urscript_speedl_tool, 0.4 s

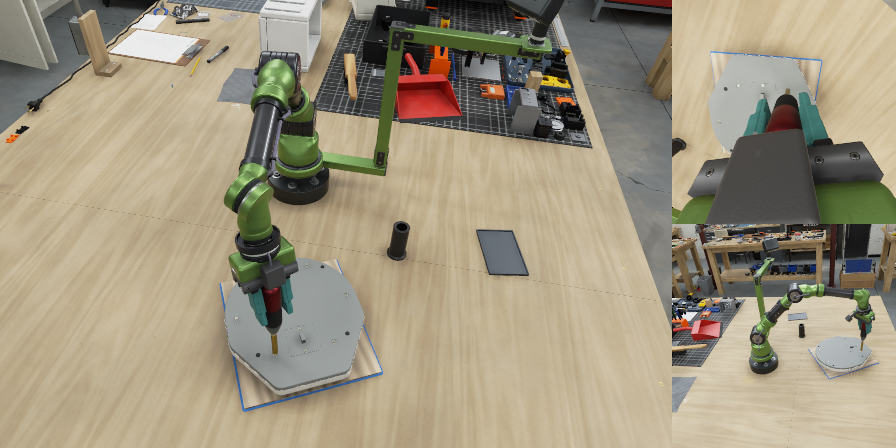R -73 693 490, 14 96 -22, -85 1 -53, 37. Camera 896, 3 70 71, 100 -5 0

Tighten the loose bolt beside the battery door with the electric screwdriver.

speedl(in_tool([-0.007, 0.001, 0.027, 0.00, 0.00, 0.00]), a=5)
rq_move(181)
